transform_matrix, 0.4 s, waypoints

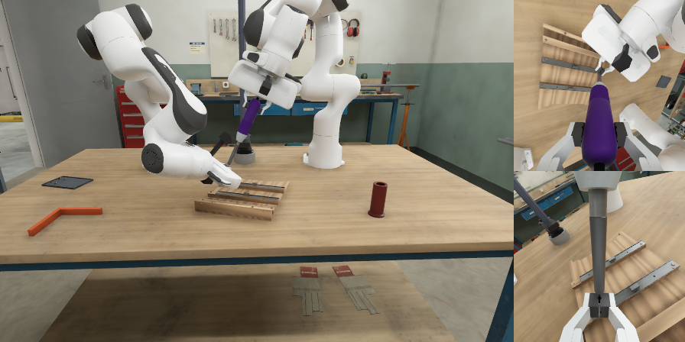R 453 -60 882, -76 54 -36, 64 69 -32, 2. L 445 33 1069, 0 -42 -91, 0 -91 42, 33. Camera 1343 5 1186, -94 4 -33, 4 100 0
right matrix: -0.073 0.644 -0.762 0.453 0.475 0.694 0.541 -0.060 0.877 -0.322 -0.356 0.882; gripper: 0.002
left matrix: 1.000 -0.002 -0.001 0.445 -0.002 -0.910 -0.415 0.033 0.000 0.415 -0.910 1.069; gripper: 0.033

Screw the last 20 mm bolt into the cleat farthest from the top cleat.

right matrix: -0.074 0.644 -0.762 0.453 0.470 0.696 0.543 -0.057 0.880 -0.318 -0.354 0.889; gripper: 0.003
left matrix: 1.000 -0.002 0.003 0.444 -0.001 -0.909 -0.416 0.032 0.003 0.416 -0.909 1.068; gripper: 0.000
